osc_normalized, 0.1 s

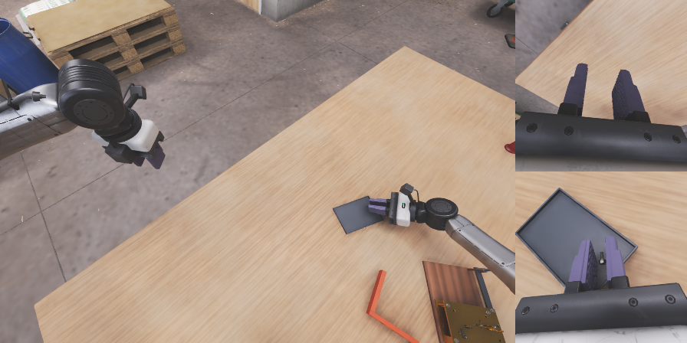R 461 -394 25, 30 79 -53, 94 -35 0, 14. L 451 250 323, 0 1 -100, -12 -99 -1, 32. Base. Head 2 62. Camera 224 2 703, 47 2 -88, 3 -100 0

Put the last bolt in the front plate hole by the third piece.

[0.000, 0.000, 0.000, 0.000, 0.000, 0.000, 1.00, 0.000, 0.000, 0.000, 0.000, 0.000, 0.000, 0.32, 0.000, 0.000, 0.000, 0.000, 0.000]
